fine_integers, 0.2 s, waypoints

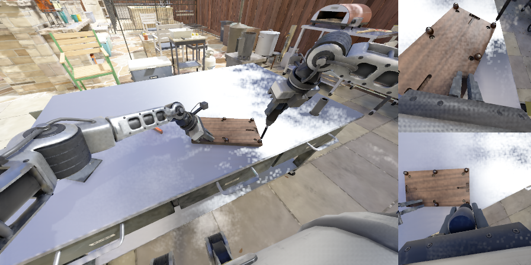R 405 -391 190, 31 -6 -95, -18 -98 0, 34. L 483 -192 42, -5 -66 -75, -100 6 0, 14. Base. Head -18 45. Camera 118 -25 466, 67 -21 -71, -30 -95 0
40455,-39120,19015,30600,-2719,4982,3423,48275,-19164,4245,17319,-18456,6557,1355,0,0,0,-3062,7845

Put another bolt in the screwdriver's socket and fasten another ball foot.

40319,-38988,19005,30602,-2712,4997,2416,48262,-19160,4241,17317,-18455,6559,1358,1,0,-2,-3056,7845
